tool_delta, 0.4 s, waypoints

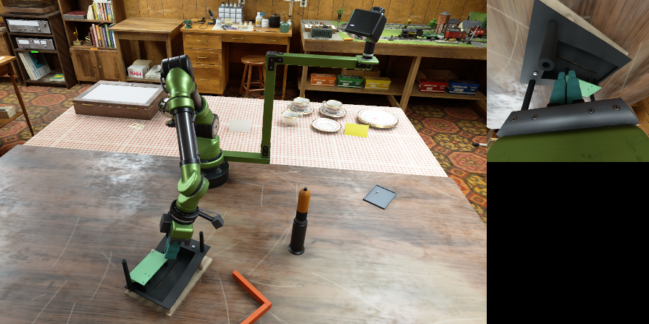R -173 683 611, -31 95 -7, 23 1 -97, 7. Camera 1515, 1 55 84, 100 -2 0

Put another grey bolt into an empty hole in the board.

R501501503500500500501
